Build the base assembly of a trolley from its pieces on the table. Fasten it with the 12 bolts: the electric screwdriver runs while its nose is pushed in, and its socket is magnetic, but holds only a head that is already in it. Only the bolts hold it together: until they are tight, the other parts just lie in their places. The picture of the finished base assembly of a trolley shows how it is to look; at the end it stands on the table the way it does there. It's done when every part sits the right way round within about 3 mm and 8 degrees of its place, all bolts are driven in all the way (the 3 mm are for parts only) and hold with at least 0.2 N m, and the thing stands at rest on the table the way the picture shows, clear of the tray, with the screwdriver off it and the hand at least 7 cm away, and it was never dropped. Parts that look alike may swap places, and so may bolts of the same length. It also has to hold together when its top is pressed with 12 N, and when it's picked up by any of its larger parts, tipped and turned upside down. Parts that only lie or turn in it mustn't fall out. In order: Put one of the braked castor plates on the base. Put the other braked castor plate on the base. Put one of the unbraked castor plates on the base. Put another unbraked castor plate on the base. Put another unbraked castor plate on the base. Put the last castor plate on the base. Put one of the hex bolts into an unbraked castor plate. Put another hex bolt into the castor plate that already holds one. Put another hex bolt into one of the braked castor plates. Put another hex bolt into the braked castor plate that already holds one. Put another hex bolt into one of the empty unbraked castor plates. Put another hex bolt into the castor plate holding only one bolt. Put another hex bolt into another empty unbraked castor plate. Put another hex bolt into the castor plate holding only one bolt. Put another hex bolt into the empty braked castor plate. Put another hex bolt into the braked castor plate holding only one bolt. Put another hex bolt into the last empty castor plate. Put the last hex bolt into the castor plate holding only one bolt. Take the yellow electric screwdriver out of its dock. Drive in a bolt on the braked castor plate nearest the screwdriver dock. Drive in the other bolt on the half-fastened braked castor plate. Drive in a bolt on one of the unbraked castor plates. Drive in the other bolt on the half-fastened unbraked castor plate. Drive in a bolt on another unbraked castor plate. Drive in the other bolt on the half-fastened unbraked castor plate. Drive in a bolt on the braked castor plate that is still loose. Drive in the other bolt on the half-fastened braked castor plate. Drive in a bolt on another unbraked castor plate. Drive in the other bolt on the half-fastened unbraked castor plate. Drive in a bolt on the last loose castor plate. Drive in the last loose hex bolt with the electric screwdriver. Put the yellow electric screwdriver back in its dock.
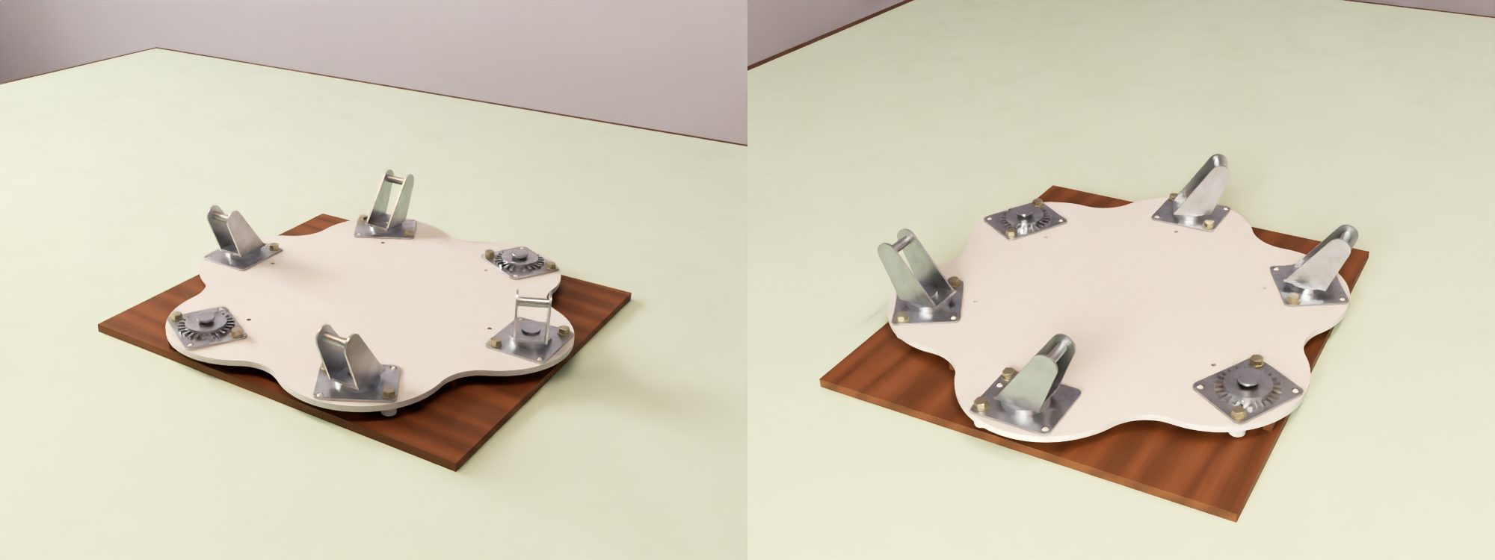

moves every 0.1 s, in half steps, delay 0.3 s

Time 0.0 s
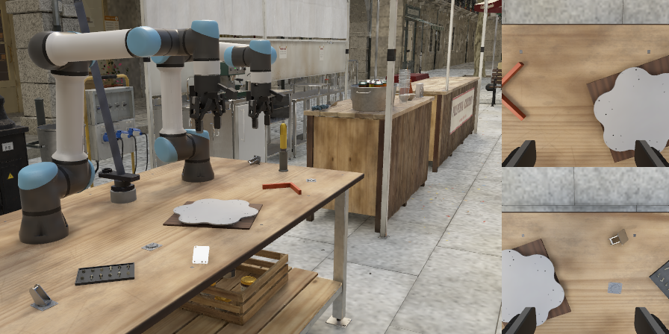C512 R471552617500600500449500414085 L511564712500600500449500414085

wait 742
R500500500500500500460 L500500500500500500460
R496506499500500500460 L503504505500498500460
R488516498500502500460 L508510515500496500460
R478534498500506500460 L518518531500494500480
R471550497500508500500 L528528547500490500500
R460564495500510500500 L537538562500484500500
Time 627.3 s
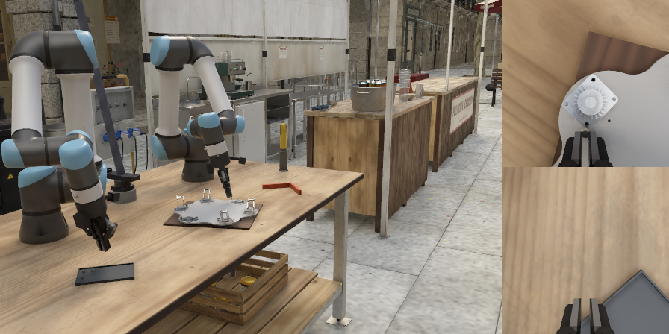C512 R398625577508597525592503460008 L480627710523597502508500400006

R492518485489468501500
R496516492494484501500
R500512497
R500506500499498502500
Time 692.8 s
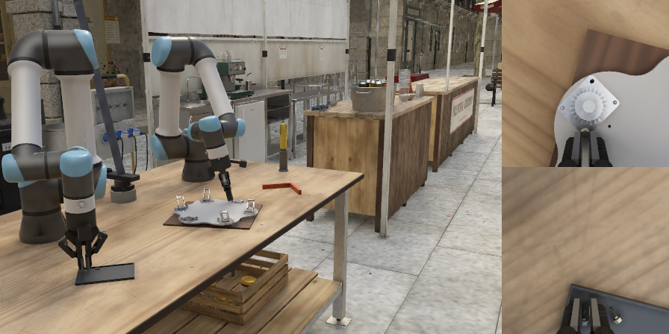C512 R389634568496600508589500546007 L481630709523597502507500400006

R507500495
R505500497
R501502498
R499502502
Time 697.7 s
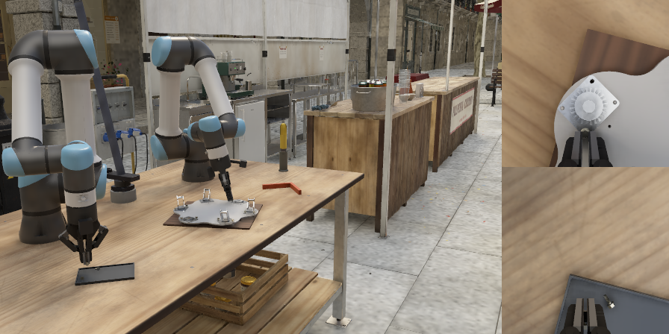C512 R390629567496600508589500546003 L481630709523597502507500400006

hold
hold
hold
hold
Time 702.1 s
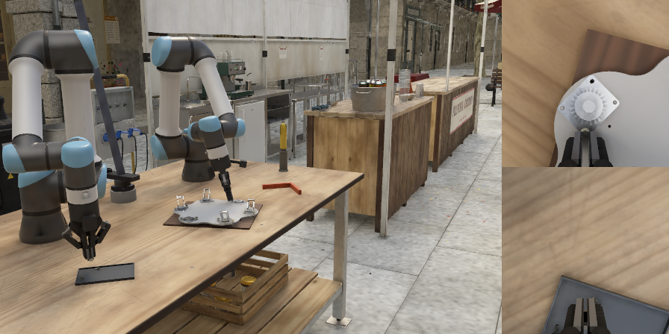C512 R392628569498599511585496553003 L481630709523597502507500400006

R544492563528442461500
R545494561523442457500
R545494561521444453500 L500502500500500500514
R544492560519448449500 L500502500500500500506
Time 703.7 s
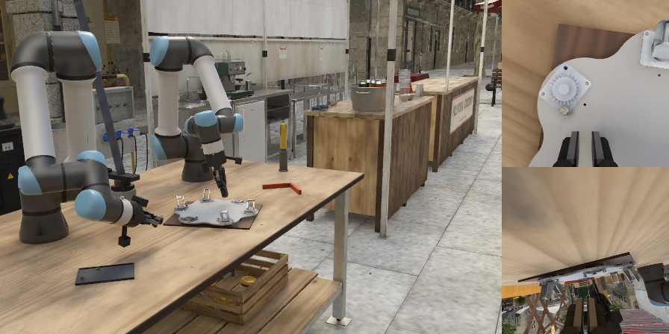C512 R430622622546540580417486555003 L475624701521598499492501400012

L453478422501552506500
R500500500 L453480419499550504500
L453482416497552503500
L455482416497552503500
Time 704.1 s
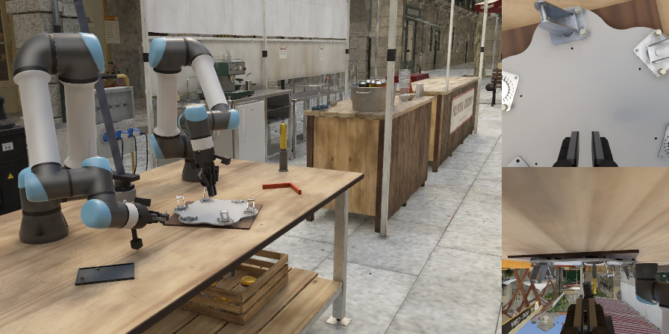C512 R433621626547531582413500550003 L466619686517598495460502408012

L457482417497550503500
L455482416496552502500
L454480415494550501500
L451480412494552501500
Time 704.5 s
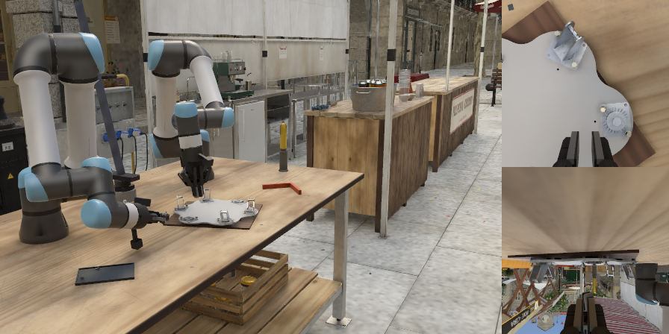C512 R433621626547531582413500550003 L454614666511599489424501435012

L452482413493550499500
L454486418493548499500
L459490427493542499500
L471500444493532499500
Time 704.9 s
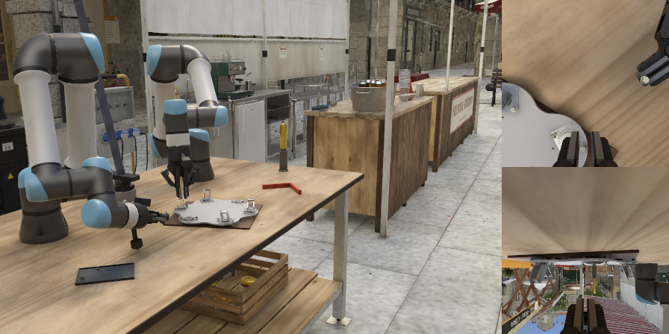C512 R433621626547531582413500550003 L444610647505598483405500469012

L484508460496524499500
L494512479497512500500
L498512493497504500500
hold
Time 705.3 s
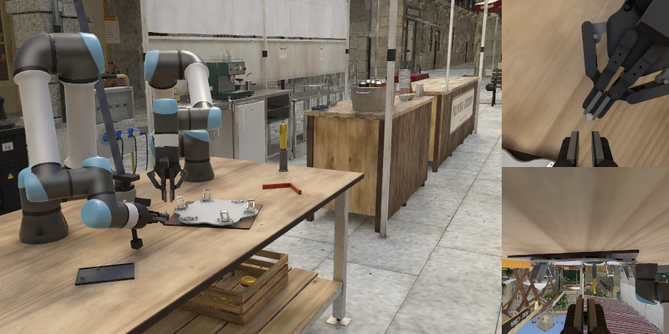C512 R433621627547531582413500550003 L435608633501598479400500497012

hold
hold
hold
hold
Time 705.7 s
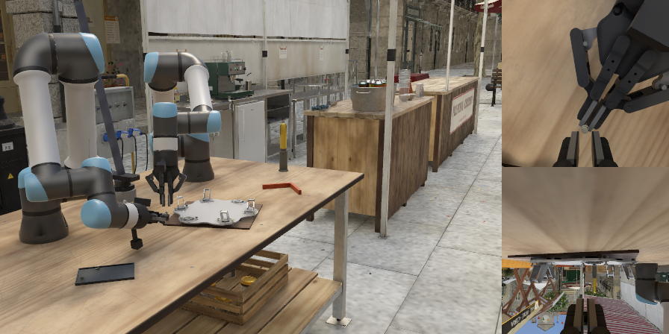C512 R433621626547531582413500550003 L435610631500598478400500501012

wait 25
L500504500
L500508500
L500514500
L500516500
L500516500
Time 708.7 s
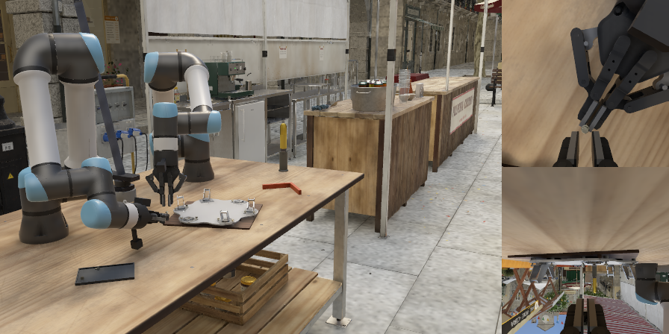C512 R433621626547531582413500550003 L435611631500598478400500501012

L502512501
L502508501
L499506502
L499504502
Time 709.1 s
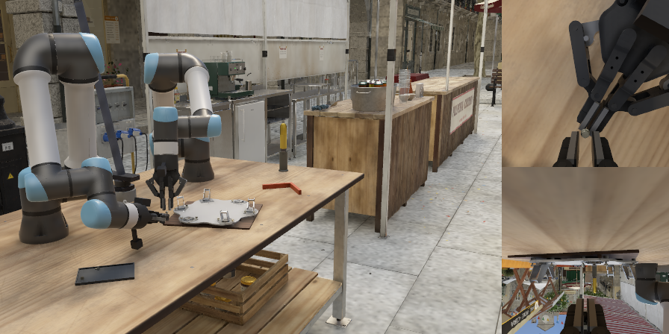C512 R433621626547531582413500550003 L435614631500598478400500501012

hold
hold
hold
hold
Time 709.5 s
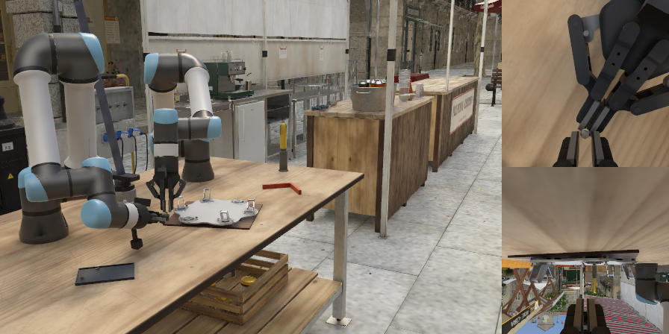C512 R433621626547531582413500550003 L435615632500597478400500501012

hold
hold
L500500500500500500488
hold
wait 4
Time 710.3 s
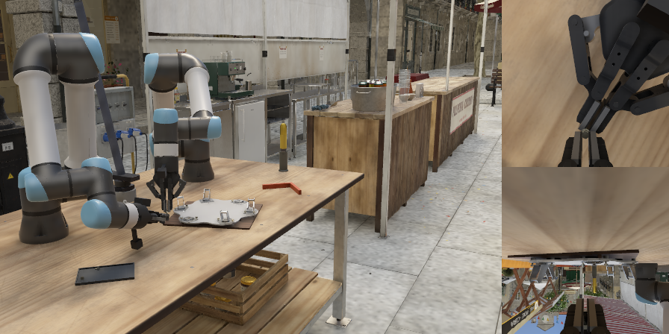C512 R433621626547531582413500550003 L435615631500597478400500501006

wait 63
R500500500500500500514
R500500500500500500506
hold
hold
hold
hold
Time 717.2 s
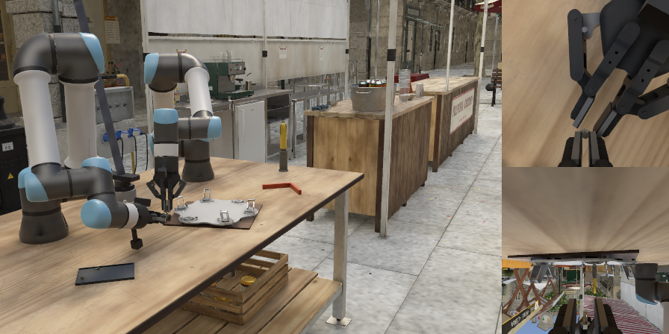C512 R433621626547531582413500550010 L435615632500597478400500501006

hold
R498498496
R493496489
R488494477501502506500 L502494504500502500500
R481496466498504514500 L504488508500504500500
R473500454495508527500 L515486520501510498500
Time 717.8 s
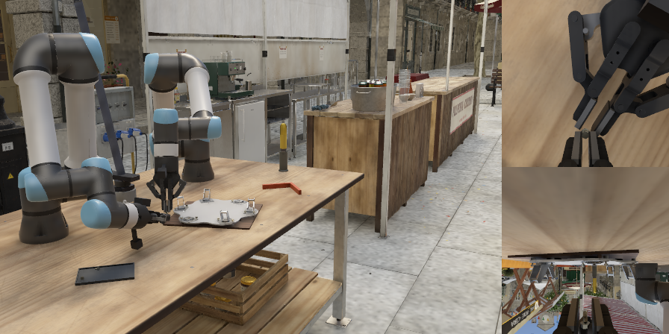C512 R433621626548531582413500550012 L435615631500597478400500501006

R465504448491512542500 L529490534504518498500
R462506442488518552500 L545496553504528498500
R460506438486522561497 L556502567506536499500
R460506438483526564500 L561510574506540499500
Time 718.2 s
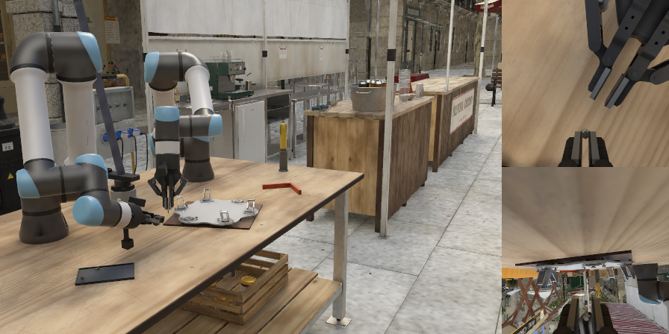C512 R429621619547538580416491553012 L436613634500598478400501505006

R460504438482532563500 L561512577506542499500
R457504439480536559500 L558512577504542498500
R456504437475538558500 L558514580504544498500
R456506437474540554500 L558514580504544501500
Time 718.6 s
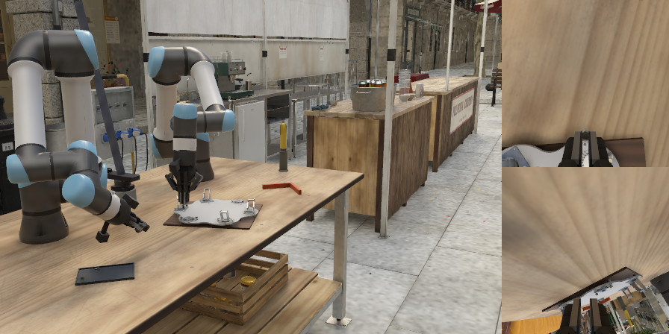C512 R420622606537563569436463568008 L448614647495598481405501530006

R457506436471544551500 L561510580504542501500
R457506436470546548500 L561510580503542500500
R459506437469548544500 L559510576502542501500
R459508437465548539500 L562510575502544501500
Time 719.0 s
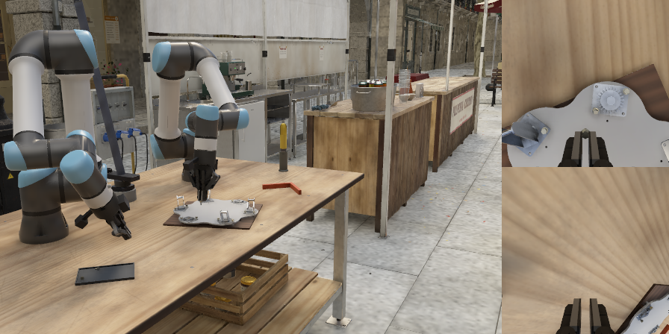C512 R410623593523584549477456587008 L461616664490598485420501560006

R463510441463548535500 L565510575502544501500
R470514449469542528500 L567508576502542501500
R475518461475532521500 L565510578502542504500
R485518477481518513500 L562512575500542503500
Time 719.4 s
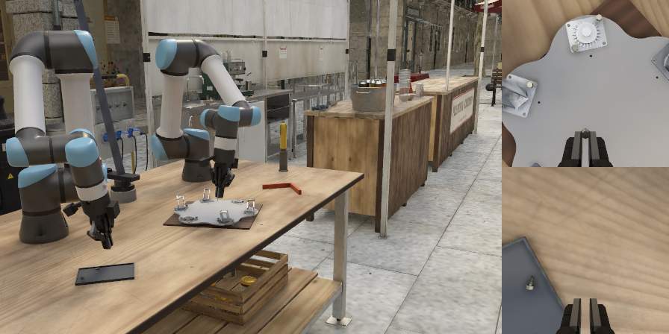C512 R400624579506597524522476595008 L475619681485598490443500582006

R495514491489508507500 L557518576500540503500
R498508499 L547520562500532503500
L537520544500524503500
L524516525500516500500
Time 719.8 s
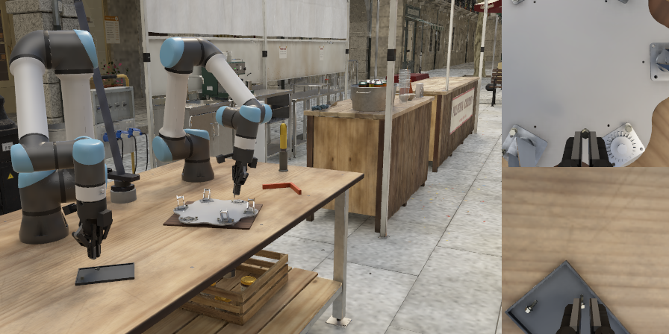C512 R395628570494600506547498589008 L489621698480598495473500596006

R500500500 L514512512500508500500
hold
hold
L500500500
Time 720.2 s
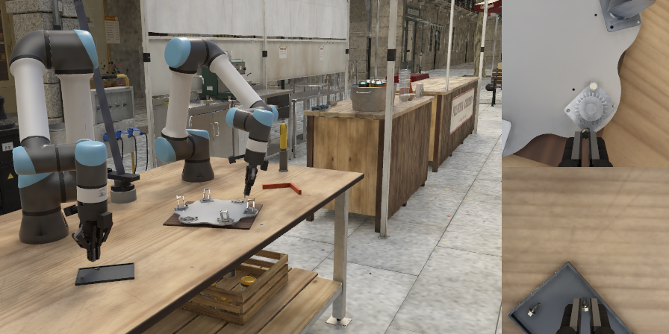C512 R394629570492600504548500588008 L497625708478597498492500600006

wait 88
R500502500 L500502500
R500506500 L500506500
R499510502 L500508500
R497514500 L501510498
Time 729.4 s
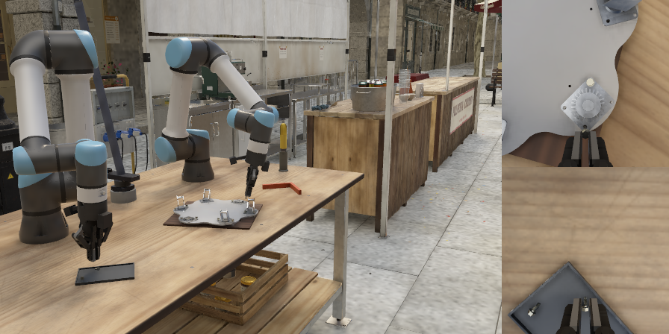C512 R394629570492600504547500588008 L498626709478597498493500600006

R498518499 L501512498
R498518499 L500510500
R500514500 L500506500
R502508501 L500504500
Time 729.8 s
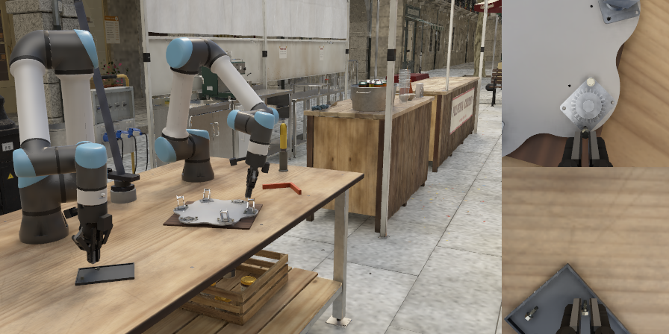C512 R394631570492600504547500588008 L498627709478597498493500600006

R504506498 L498504499
R508504496 L500504500
R512502495 L500504500
R516500493
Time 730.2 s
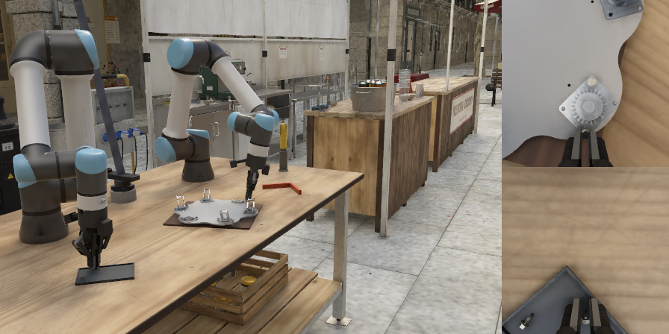C512 R394634570492600504547500588008 L498629709478597498493500600006

R515500494
R512500495
R509502495
R507502498
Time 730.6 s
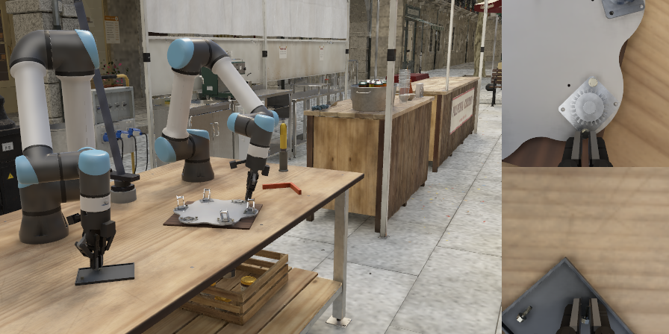C512 R397634569492600504547500588008 L498630708478597498493500600006

R503502500
R500502500
R499504502
hold
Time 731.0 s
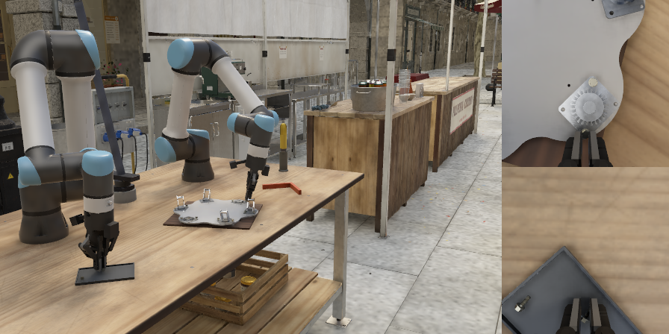C512 R399635568492600504547500588008 L498630708478597498493500600006

hold
hold
hold
hold
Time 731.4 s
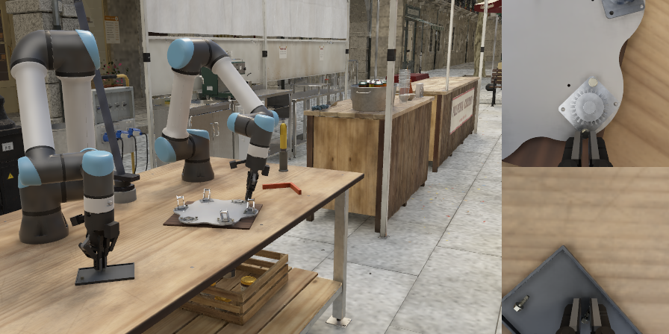C512 R399635568493600504547500588008 L498630708478597498493500600006

hold
hold
R497502500
R497498500
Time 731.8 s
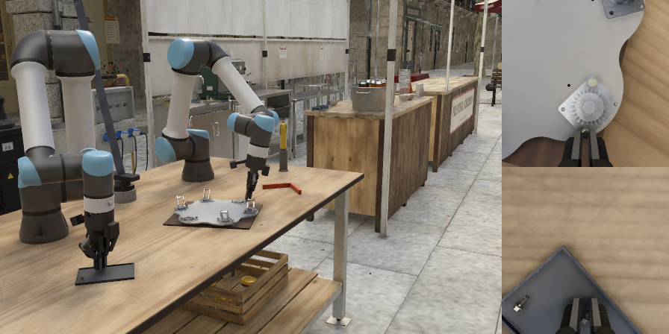C512 R399635568493600504547500588008 L498630708478597498493500600006

hold
R498498499
R500498500500502500503
hold
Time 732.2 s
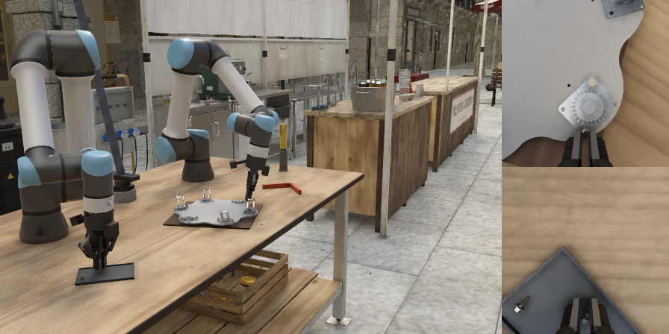C512 R399635568492600504547500588008 L498630708478597498493500600006

R500500500
hold
R500498500
R500494500
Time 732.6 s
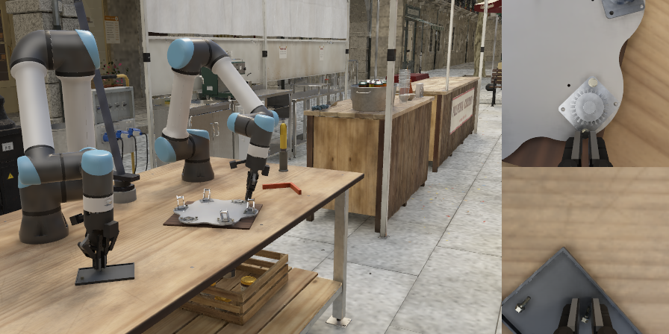C512 R399634568493600504548500588011 L498630708478597498493500600006

R500490500
R498486499
R498484499
R500486500
R502488501
